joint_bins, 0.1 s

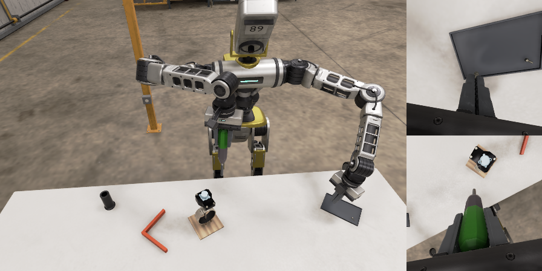R joints 124 35 -104 95 -63 94 74, 435 -147 405, 1 0 -100, -29 -96 0, 31. L joints 84 55 -116 81 -80 56 138, 459 330 63, -1 -15 -99, 90 43 -8, 2. Torso joints 455. Base. Camera 1019 -227 944, -76 2 -65, 5 100 -3

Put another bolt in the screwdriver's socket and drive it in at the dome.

130 128 132 138 131 127 130 2 126 129 133 132 133 128 104 0 128 128 128 128
